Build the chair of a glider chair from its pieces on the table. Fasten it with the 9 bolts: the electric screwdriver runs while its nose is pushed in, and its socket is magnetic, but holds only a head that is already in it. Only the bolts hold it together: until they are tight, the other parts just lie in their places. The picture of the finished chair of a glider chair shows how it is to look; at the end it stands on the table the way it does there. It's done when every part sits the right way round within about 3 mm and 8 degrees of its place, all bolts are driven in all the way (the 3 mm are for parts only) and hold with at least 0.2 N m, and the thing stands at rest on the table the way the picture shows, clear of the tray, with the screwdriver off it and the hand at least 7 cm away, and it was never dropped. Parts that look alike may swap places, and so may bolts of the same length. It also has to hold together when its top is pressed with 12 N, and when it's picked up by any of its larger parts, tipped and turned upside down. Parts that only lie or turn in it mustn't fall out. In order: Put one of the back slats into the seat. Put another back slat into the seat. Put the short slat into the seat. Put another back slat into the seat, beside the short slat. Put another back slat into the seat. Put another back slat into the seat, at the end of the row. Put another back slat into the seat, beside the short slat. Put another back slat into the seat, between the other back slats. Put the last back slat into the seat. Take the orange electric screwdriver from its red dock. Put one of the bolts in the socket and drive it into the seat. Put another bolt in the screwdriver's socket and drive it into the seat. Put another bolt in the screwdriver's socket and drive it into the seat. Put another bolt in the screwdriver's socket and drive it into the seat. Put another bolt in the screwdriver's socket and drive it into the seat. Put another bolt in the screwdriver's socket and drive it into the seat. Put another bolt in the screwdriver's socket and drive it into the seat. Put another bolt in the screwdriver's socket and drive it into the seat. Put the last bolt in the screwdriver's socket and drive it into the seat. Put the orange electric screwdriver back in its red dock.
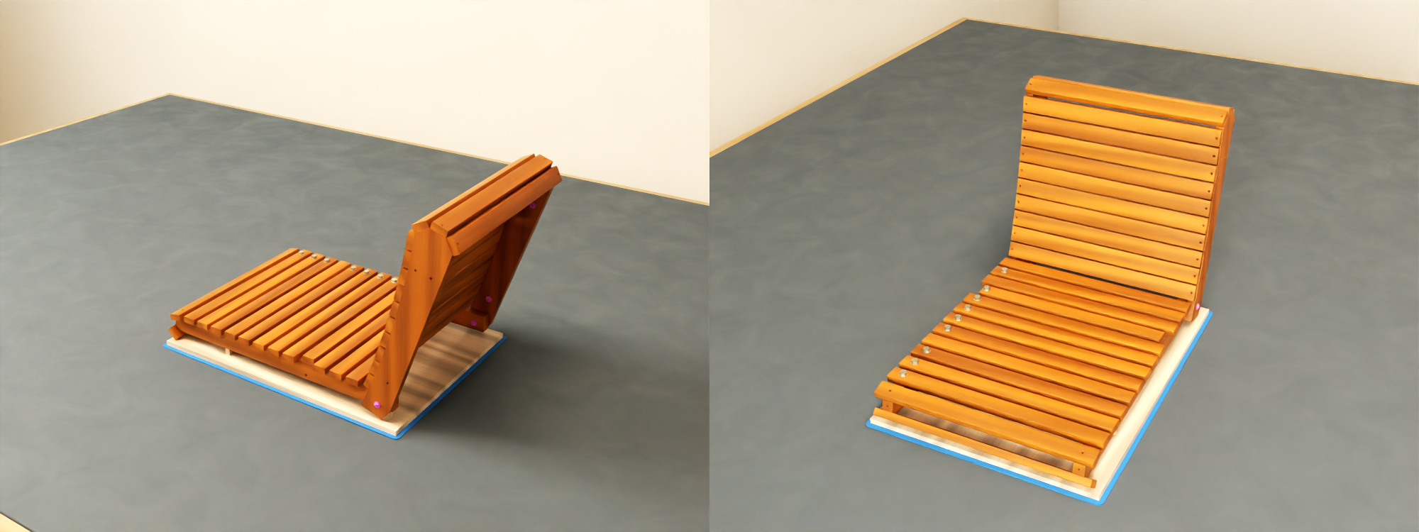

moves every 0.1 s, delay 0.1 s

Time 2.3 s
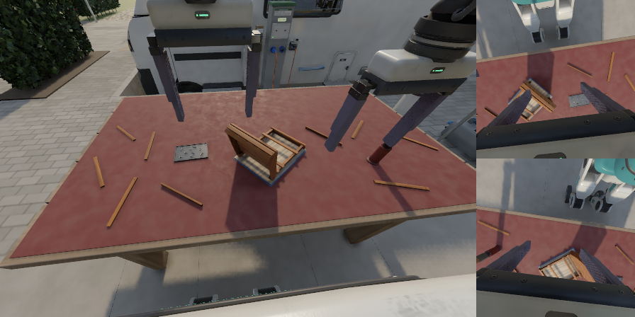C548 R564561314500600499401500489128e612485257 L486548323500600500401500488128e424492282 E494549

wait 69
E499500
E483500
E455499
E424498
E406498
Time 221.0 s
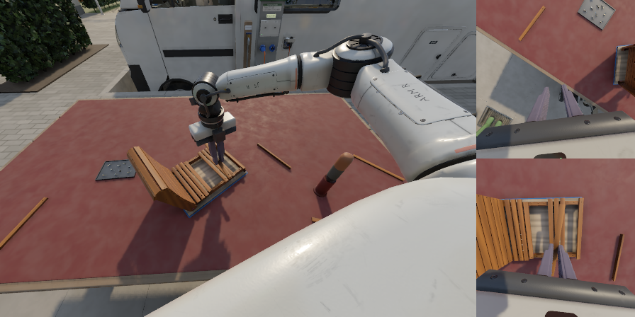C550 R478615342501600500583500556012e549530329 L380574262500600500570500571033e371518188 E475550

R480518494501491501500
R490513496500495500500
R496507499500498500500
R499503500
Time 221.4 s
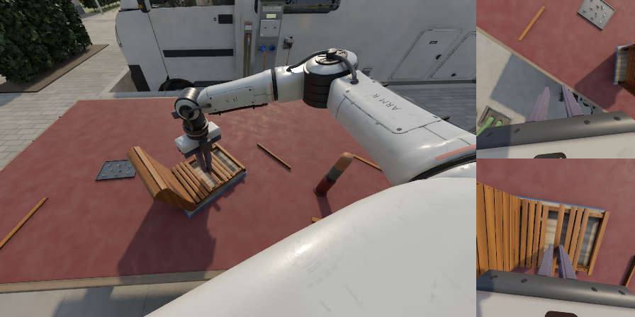C550 R468622338500600500574500567012e539535328 L380574262500600500570500571033e371518188 E475550

hold
hold
hold
hold
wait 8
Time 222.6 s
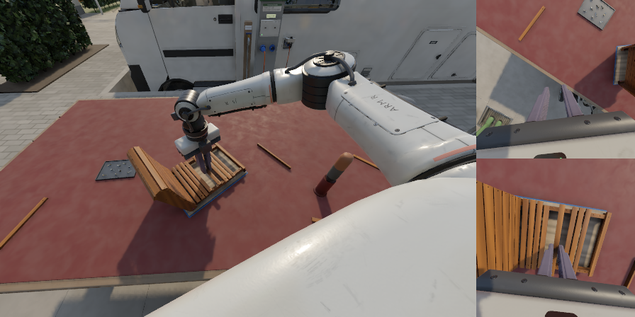C550 R468623339500600500574500567012e539535328 L380574262500600500570500571033e371518188 E475550

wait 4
R500501500
R499503501
R498506501
R499509500
R499508500
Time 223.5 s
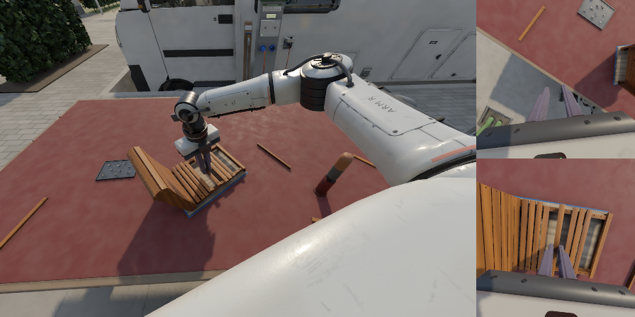C550 R468624339500600500574500567012e539536328 L380574262500600500570500571033e371518188 E475550

R500505500
R500502500
R500501500
hold
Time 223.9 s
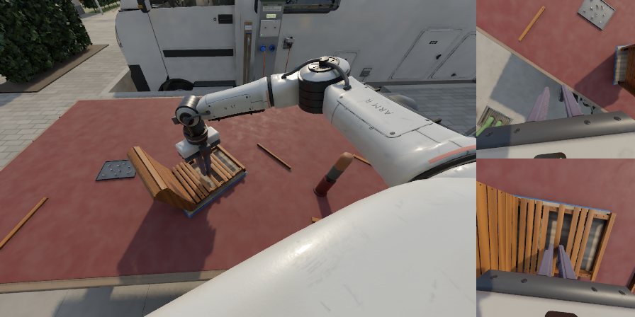C550 R467626339500600501574500567012e538537328 L380574262500600500570500571033e371518188 E475550

hold
hold
hold
R500500500500501500514
R500500500500501500505
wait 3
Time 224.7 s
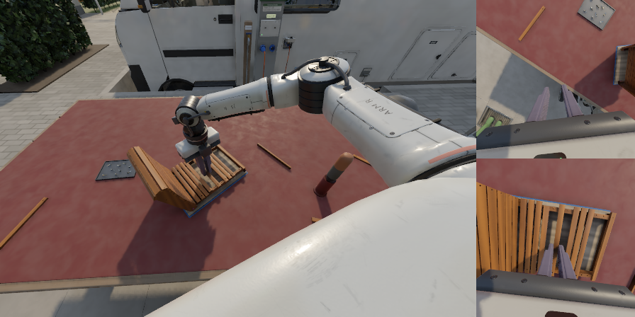C550 R467626339500600500574500567016e538537328 L380574262500600500570500571033e371518188 E475550

hold
hold
R500499500
R500496499500500500509
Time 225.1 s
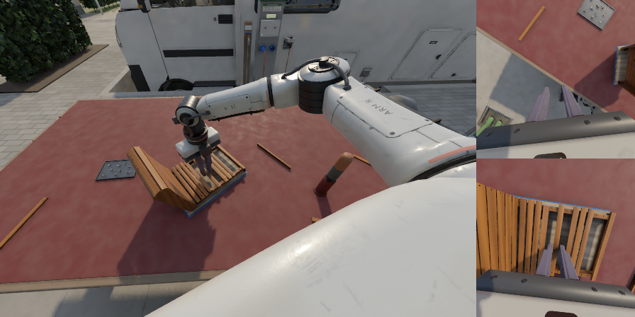C550 R468626339500600500574500567017e538537328 L380574262500600500570500571033e371518188 E475550

R502491497
R504487494500500500515
R505488494
R505491495
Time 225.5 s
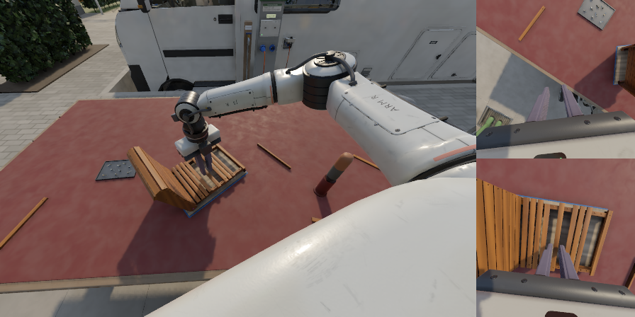C550 R469622337500600501574500567032e541534328 L380574262500600500570500571033e371518188 E475550

R503495497
hold
hold
hold
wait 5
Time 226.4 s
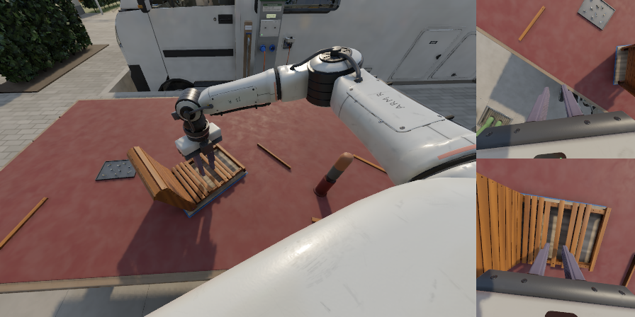C550 R470620336500600500574500567032e542534329 L380574262500600500570500571033e371518188 E475550

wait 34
E492500
E475500
E460500
E460500
hold
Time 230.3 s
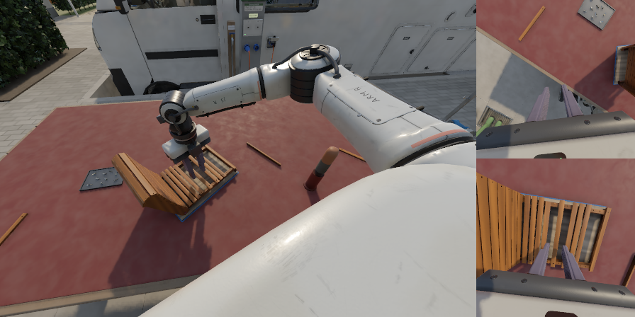C550 R456620332500600500565500576032e529534333 L377574246500600500561500580033e377518172 E468550

hold
hold
hold
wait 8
R502498503
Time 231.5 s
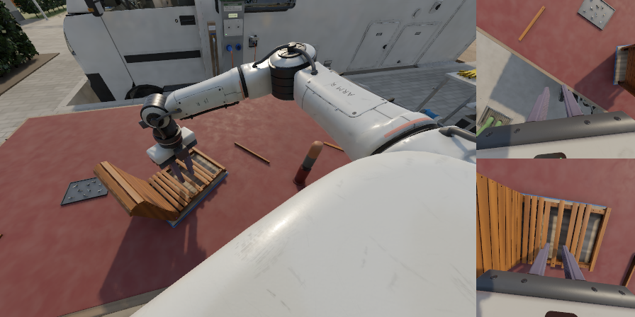C550 R452620330500600500562500579032e524534335 L377574241500600500557500582033e380518167 E465550

R505497508500499500504
R512494514e512493503
R520491520 Le500502500
R531490523
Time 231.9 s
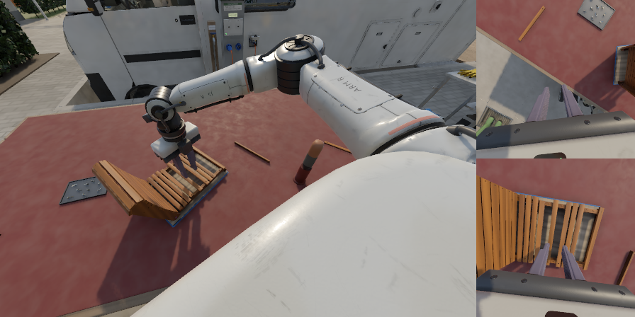C550 R456617334500600501561500579035e527530335 L377572241500600500557500582033e380517167 E465550

R539492524500499500500
R545498522
R546498522
R547498520500499499500
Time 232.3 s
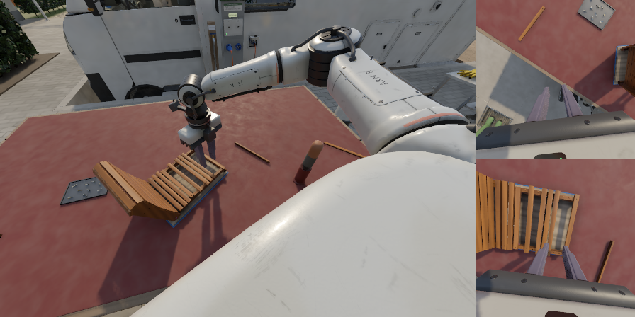C550 R473615344499600501560500580036e543528338 L377573241500600500557500582033e380518167 E465550

R549497519500499499503
R550498518
R550500516500499500504
R550501514
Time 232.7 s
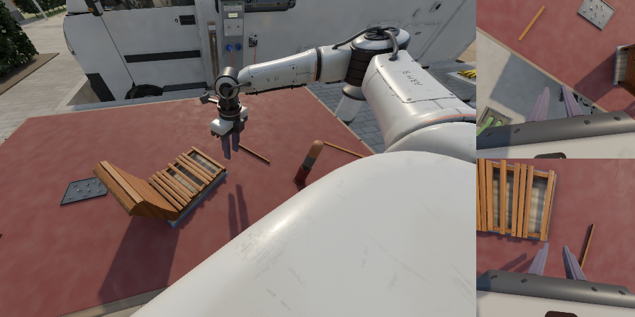C550 R497614353499600501559500581039e568529337 L377573241500600500557500582033e380518167 E465550

R550502514500499499503
R550502514
R549502514
R550502514
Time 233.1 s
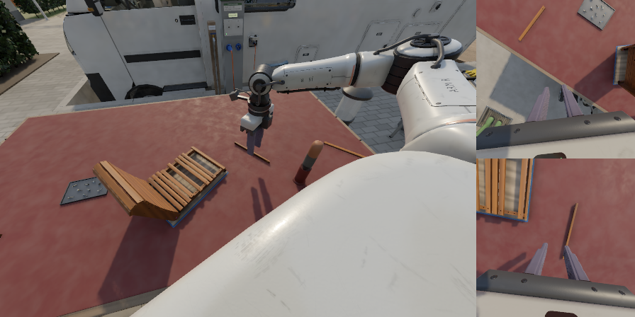C550 R516615359500600501558500581042e582530332 L377573241500600500557500582033e380518167 E465550

R550503514500499499500
R549503512
R549503511500499500504
R551503510500499500500
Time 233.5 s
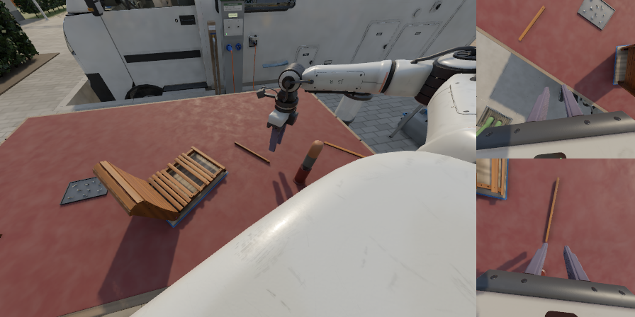C550 R540616365499600501557500582042e600533321 L377573241500600500557500582033e380518167 E465550

R552503510
R552503510500499499497
R551503510
R550504509
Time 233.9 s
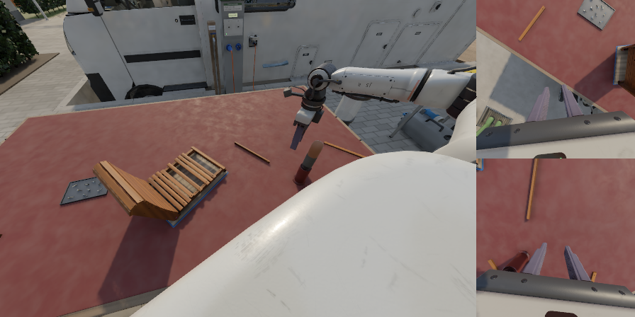C550 R563618369499600501556500583044e609536312 L377573241500600500557500582033e380518167 E465550

R550505508
R551505507500499500500
R552505507
R551506506500499499500
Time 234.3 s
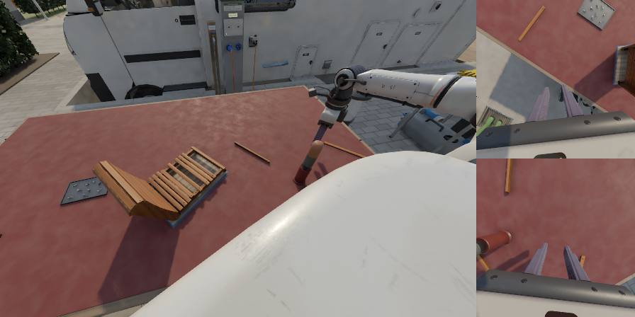C550 R582620372499600500555500583043e613536306 L377573241500600500557500582033e380518167 E465550

R550506506e506505491
R550507504 Le500500500
R551508502500499500500e504503493
R551509500 Le500498499
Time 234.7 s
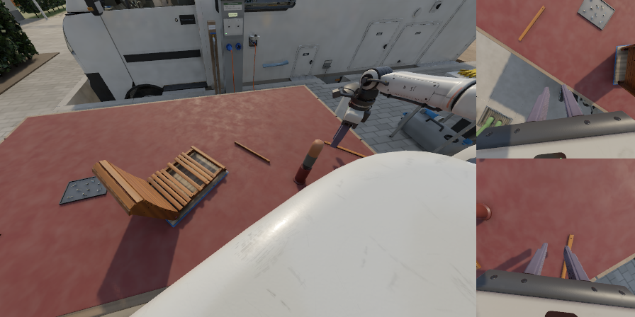C550 R607622374499600500554500584043e616537302 L377572241500600500557500582033e380517167 E465550

R548509498e502504496
R539508497501499499500 Le500498499
R530509496e501503498
R519506497
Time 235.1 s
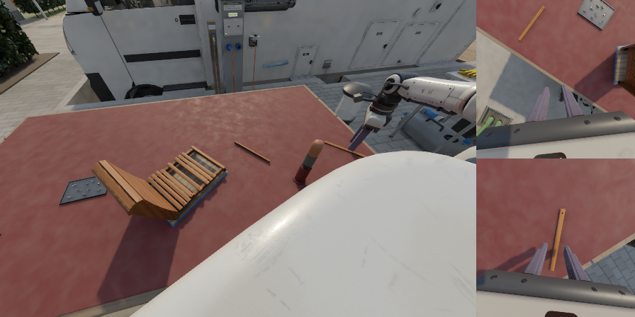C550 R623626373499600501553500585043e617537301 L377572241500600500557500582033e380518167 E465550

R509505499
R503502500
hold
hold
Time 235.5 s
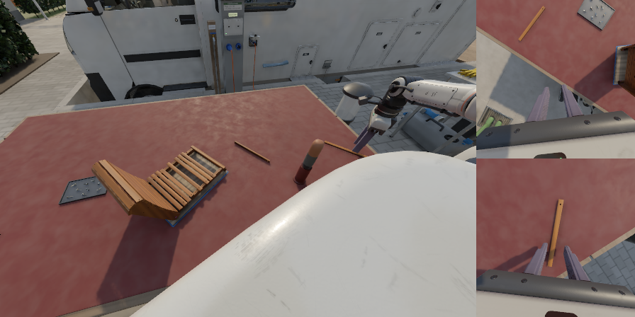C550 R627627373500600501553500585043e617537301 L377572241500600500557500582033e380517167 E465550

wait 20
R500500500500500500497
R498502500
R496504501500501500488
R493507501
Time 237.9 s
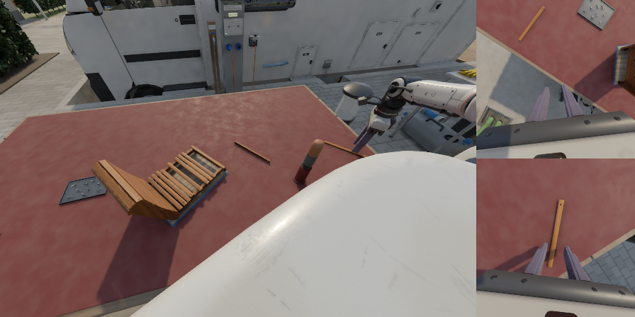C550 R626628373500600501554499584037e616537302 L377572241500600500557500582033e380517167 E465550

R491509501500501500489
R492509501500501500500
R495508501500501500500
R497506501500501500500
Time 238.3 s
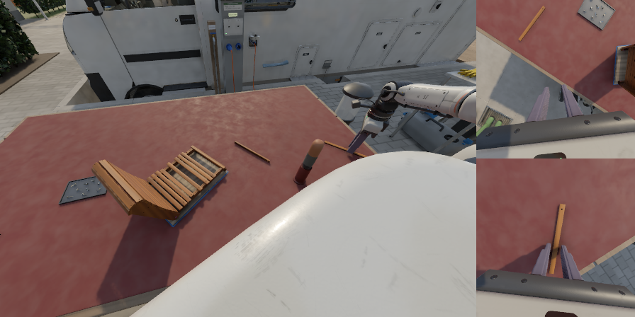C550 R623631373500600501555499584026e616537303 L377572241500600500557500582033e380517167 E465550

R499504501
hold
R500500500
hold
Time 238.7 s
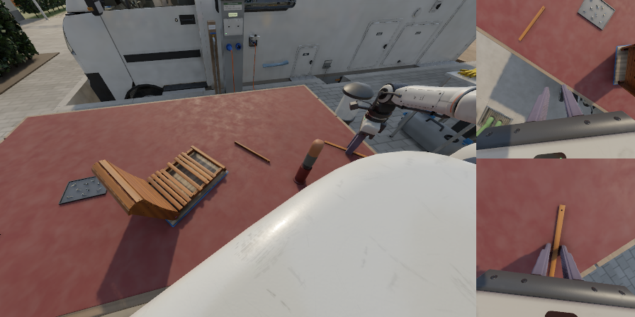C550 R623633373500600501555500583026e615537304 L377572241500600500557500582033e380517167 E465550

hold
hold
R500500500500500500484
hold
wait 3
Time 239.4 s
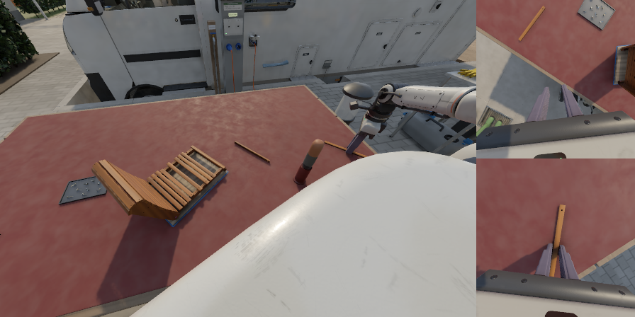C550 R623632373500600501555500583013e615537304 L377572241500600500557500582033e380517167 E465550

R500500500500500500496
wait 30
R500499500
R500497501
R498493501500498500500
R494488500500495500500
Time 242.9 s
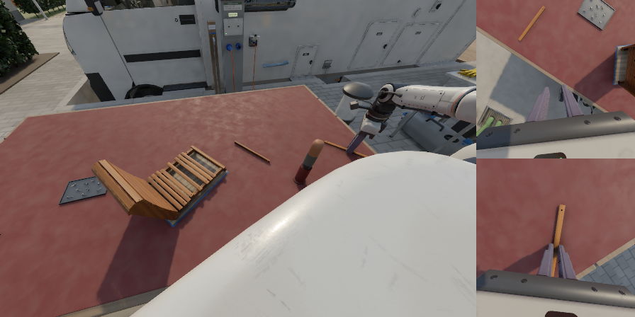C550 R623632373500600501555499583012e615537304 L377572241500600500557500582033e380517167 E465550

R486483498500490500500
R476478496500484500500
R466478495499479500500
R458481495499476500500
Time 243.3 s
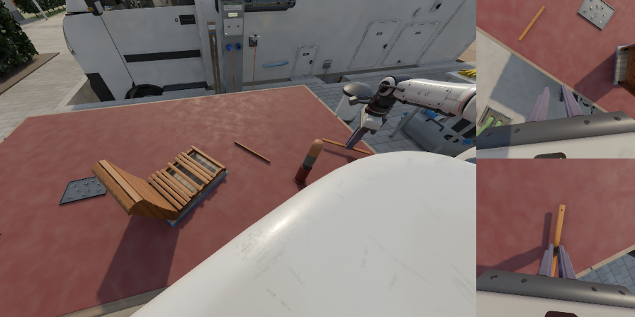C550 R617625373500600501542499591012e617537300 L377572241500600500557500582033e380517167 E465550

R454485496499474501500
R453487495499474501500
R451489495500474501500
R450491495500474500500
